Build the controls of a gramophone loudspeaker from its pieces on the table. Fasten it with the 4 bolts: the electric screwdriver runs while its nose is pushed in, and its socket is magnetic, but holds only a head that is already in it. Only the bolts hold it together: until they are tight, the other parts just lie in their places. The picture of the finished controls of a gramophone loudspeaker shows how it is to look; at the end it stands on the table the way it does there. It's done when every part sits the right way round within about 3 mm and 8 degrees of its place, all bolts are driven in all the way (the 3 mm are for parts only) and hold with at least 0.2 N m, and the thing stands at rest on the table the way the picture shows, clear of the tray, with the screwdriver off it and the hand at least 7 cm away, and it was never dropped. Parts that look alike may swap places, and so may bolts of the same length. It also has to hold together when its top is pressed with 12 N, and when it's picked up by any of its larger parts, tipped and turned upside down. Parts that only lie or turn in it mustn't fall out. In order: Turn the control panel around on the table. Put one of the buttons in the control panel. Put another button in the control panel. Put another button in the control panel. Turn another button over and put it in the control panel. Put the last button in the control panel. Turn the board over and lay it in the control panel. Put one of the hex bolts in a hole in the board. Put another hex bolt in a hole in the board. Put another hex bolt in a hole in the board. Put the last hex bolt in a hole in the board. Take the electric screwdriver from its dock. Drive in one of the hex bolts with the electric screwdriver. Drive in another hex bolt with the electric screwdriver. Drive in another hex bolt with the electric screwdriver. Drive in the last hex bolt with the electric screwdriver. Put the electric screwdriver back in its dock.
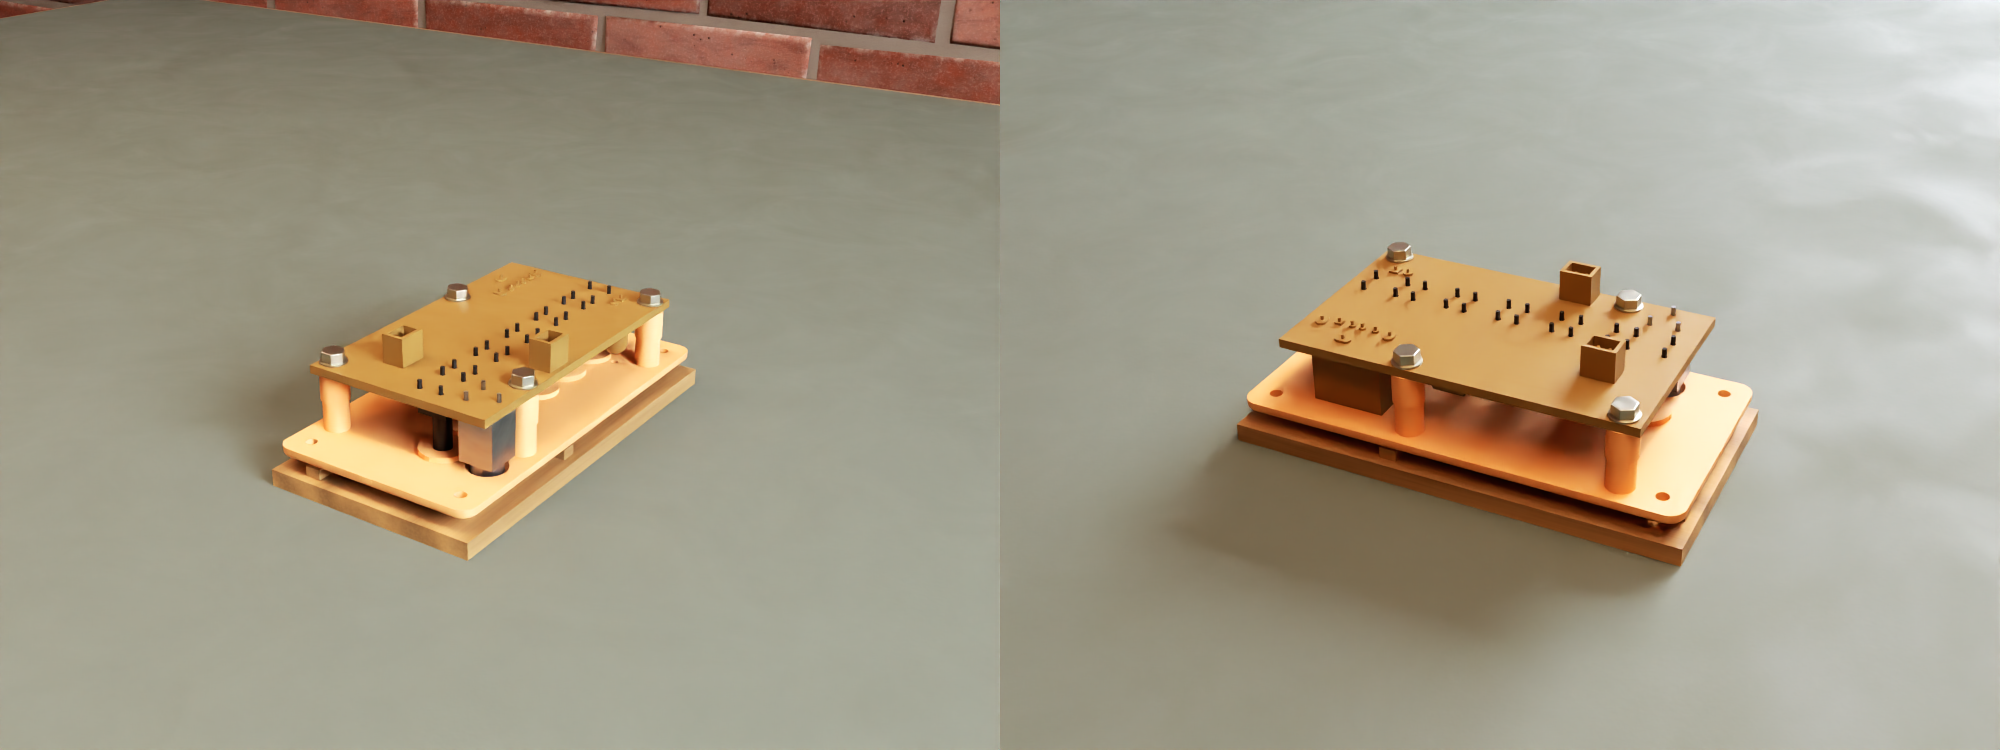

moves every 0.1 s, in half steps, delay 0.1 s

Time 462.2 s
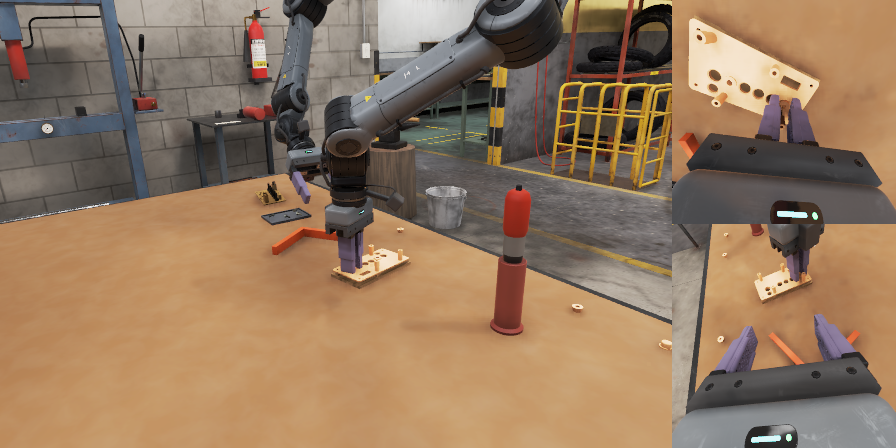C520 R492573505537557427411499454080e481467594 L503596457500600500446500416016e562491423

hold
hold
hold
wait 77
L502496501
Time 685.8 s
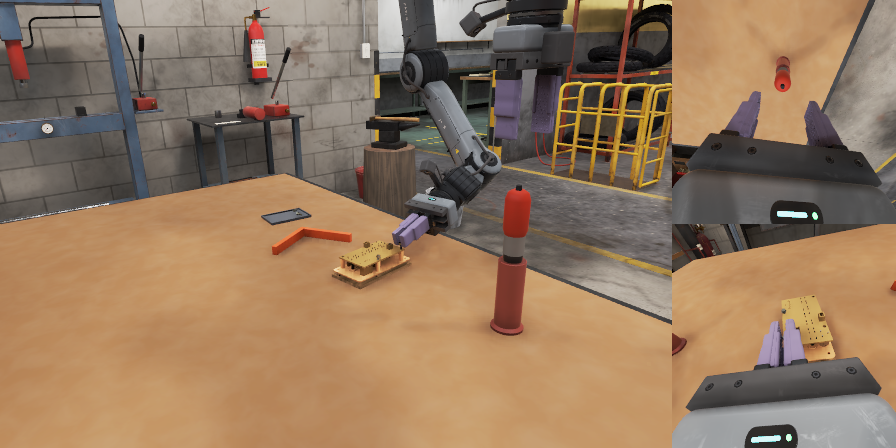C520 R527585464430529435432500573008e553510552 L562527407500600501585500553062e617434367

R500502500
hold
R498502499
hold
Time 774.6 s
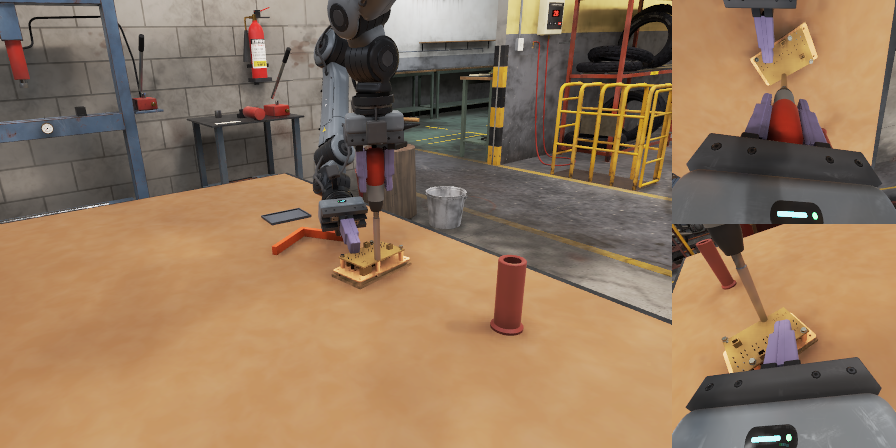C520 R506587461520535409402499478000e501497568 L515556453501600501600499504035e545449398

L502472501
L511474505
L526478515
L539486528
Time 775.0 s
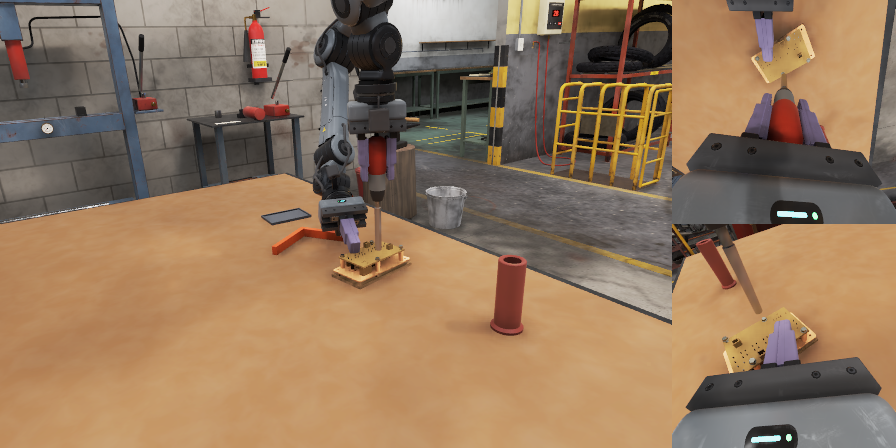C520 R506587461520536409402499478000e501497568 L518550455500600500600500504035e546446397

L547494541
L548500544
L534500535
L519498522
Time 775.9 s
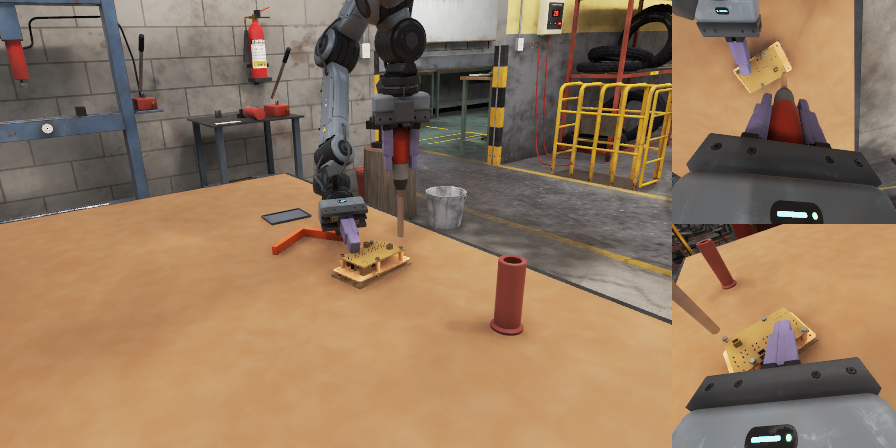C520 R506587461520535409402499478000e501497568 L528550464501600500600499504035e544449401

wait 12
L502502501
L503506499
L503512499
L500516500
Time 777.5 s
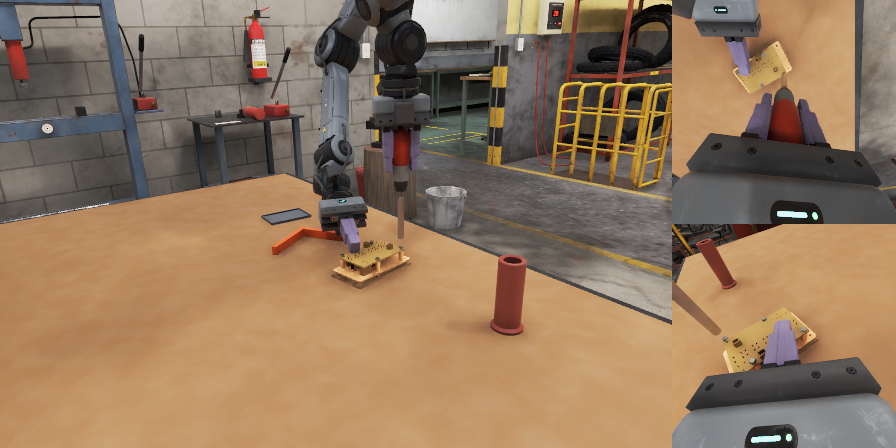C520 R506587461520535409402499478000e501497568 L528551464501600500600499504035e544450401

L500516500
L500512500
L502510501
L502510501
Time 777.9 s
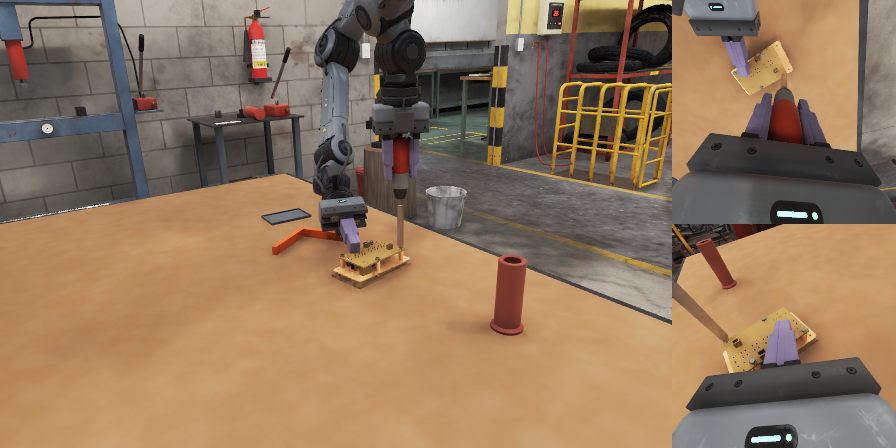C520 R506587461520535409402499478000e501497568 L528554464501600501600499504035e544452401

L502510501
L502510501
L503512499
L504512498
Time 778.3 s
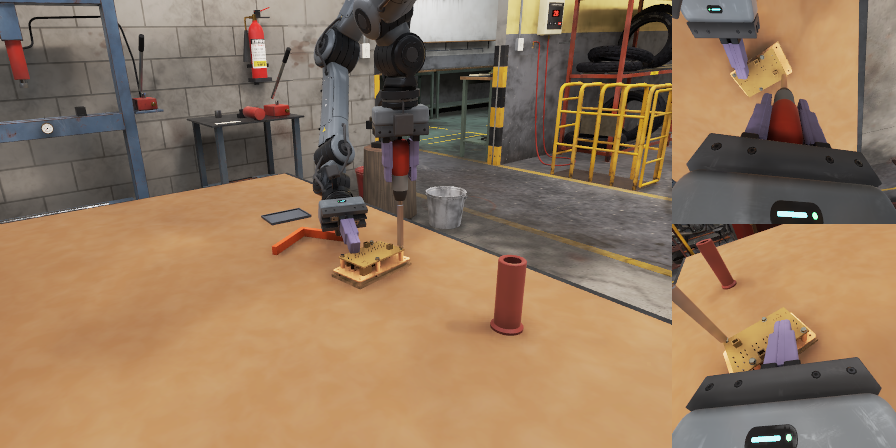C520 R506587461520535409402499478000e501497568 L528555465501600501600499504035e544452401

L502514497
L499516497
L503518502
hold
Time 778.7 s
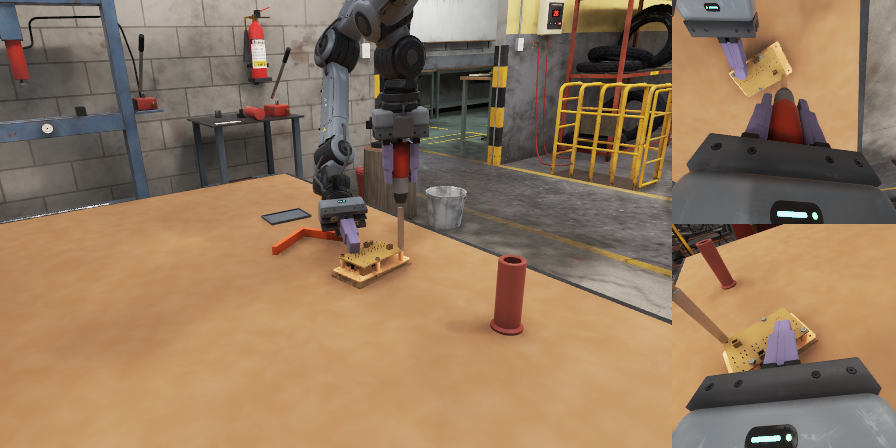C520 R506587461520535409402499478000e501497568 L528556464501600501600499504035e544453402

hold
hold
hold
hold
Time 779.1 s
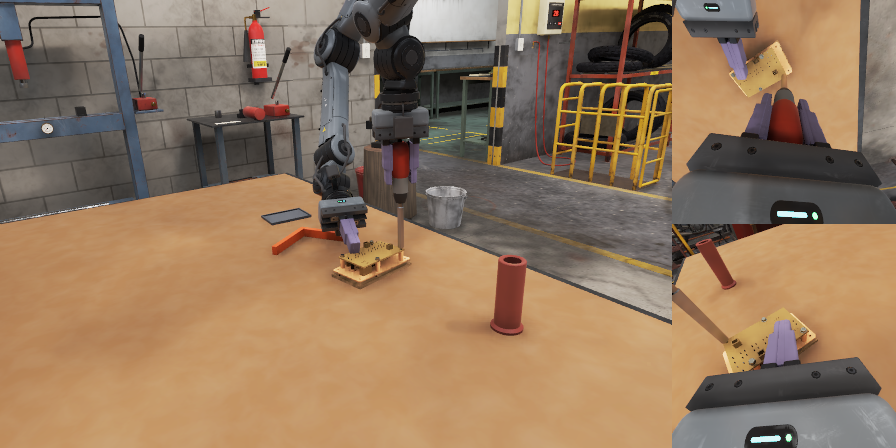C520 R506587461520535409402499478000e501497568 L528556465501600500600499504035e544453402

hold
hold
hold
hold
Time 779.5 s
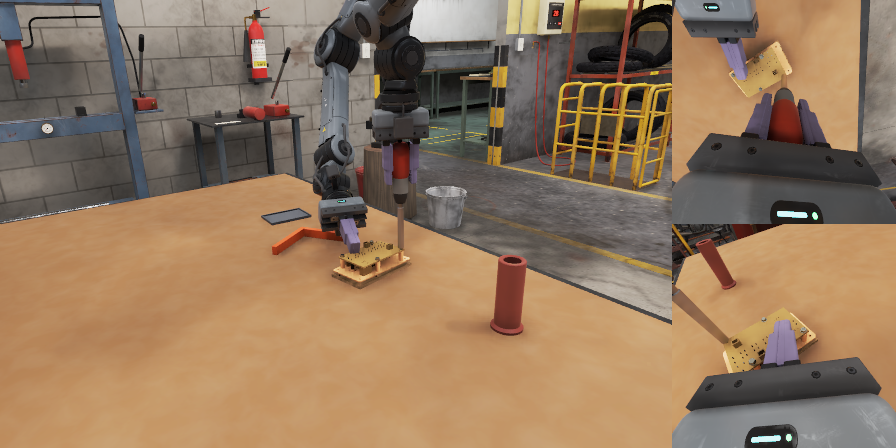C520 R506587461520535409402499478000e501497568 L528557465501600500600499504035e544453402

hold
hold
hold
hold
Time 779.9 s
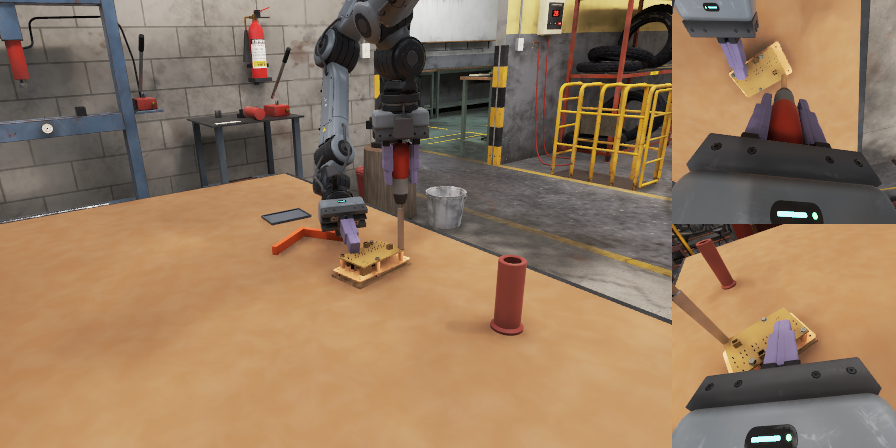C520 R506587461520535409402499478000e501497568 L528557465501600500600499504035e544453402

hold
hold
hold
hold
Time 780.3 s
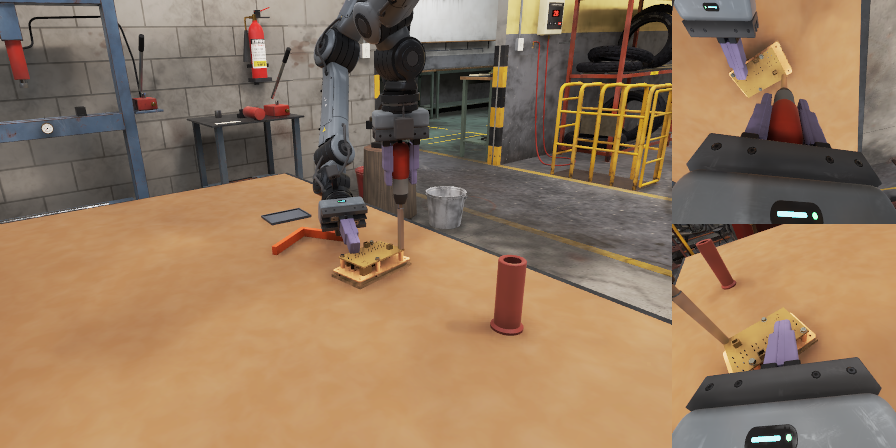C520 R506587461520535409402499478000e501497568 L528557465501600500600499504035e544453402

hold
hold
hold
hold
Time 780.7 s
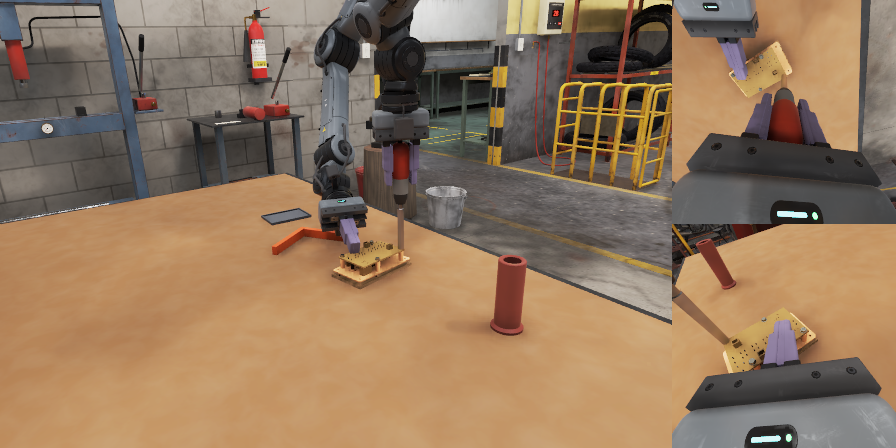C520 R506587461520535409402499478000e501497568 L528557465501600501600499504035e544453402

hold
hold
hold
hold
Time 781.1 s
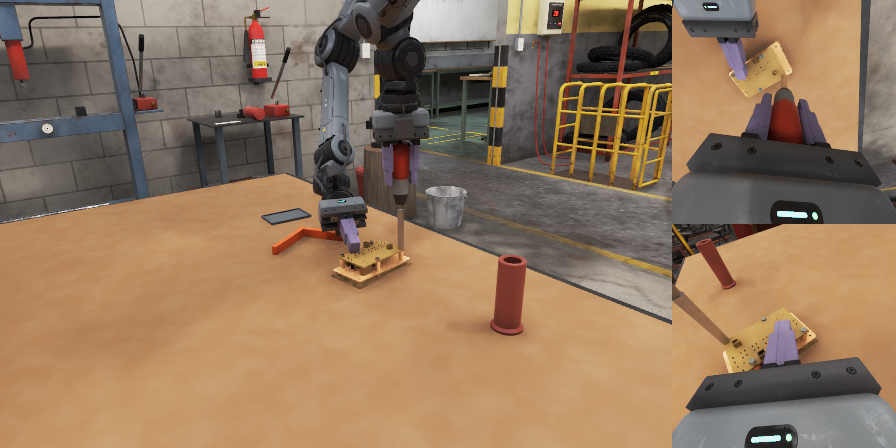C520 R506587461520535409402499478000e501497568 L528557464501600500600499504035e544453402

hold
hold
hold
hold
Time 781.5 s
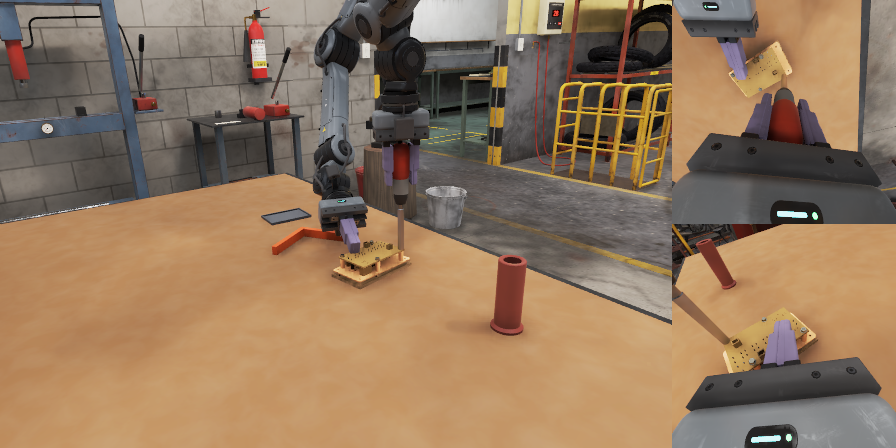C520 R506587461520535409402499478000e501497568 L528557464501600501600499504035e544453402

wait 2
L500502500
L500496500
L502490501
L502484501
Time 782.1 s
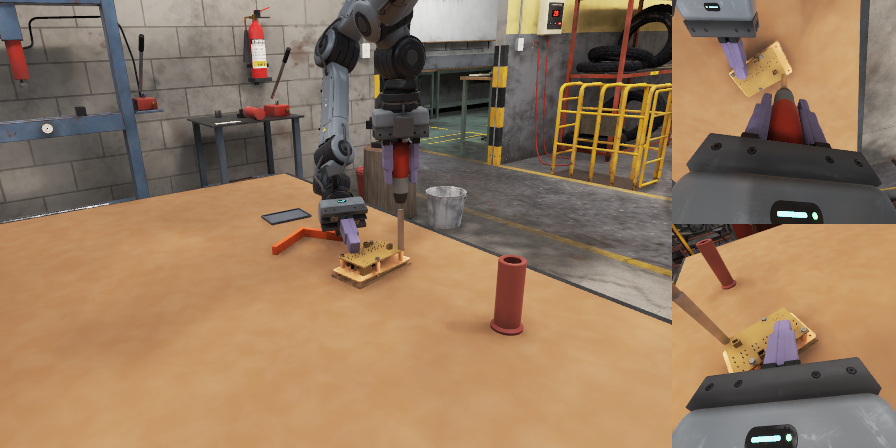C520 R506587461520535409402499478000e501497568 L528556464501600500600499504035e544453402

L499474502
L491474506
L481478518
L466486526
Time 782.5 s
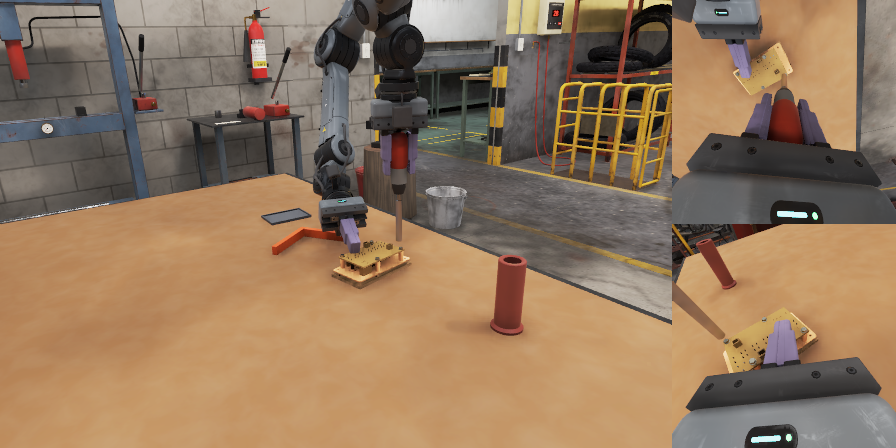C520 R506587461520535409402499478000e501497568 L526551466501600501600499504035e542450403

L451494527
L449498526
L461498520
L477500509
